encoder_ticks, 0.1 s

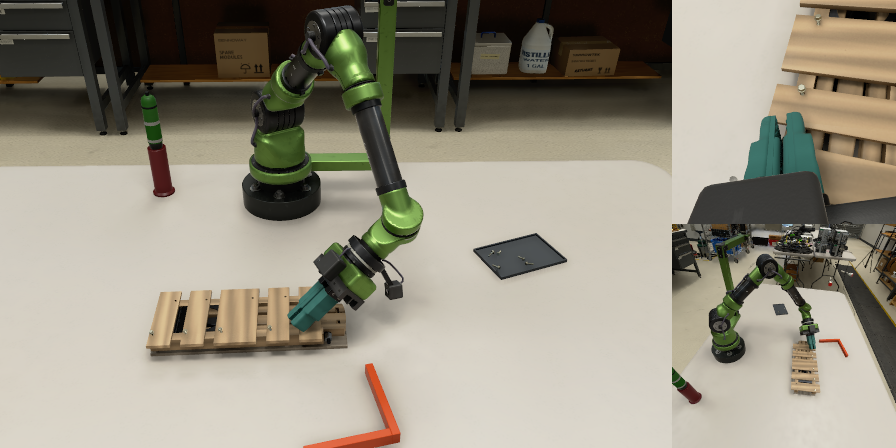R joints -29 42 0 101 -80 74 116, 451 51 61, 30 -71 -63, -92 -39 0, 6. Camera 1177 86 723, -83 2 -56, 3 100 0
1724,2525,2042,3194,1135,2888,3372,6

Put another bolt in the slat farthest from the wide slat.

1677,2556,2012,3189,1091,2931,3406,4
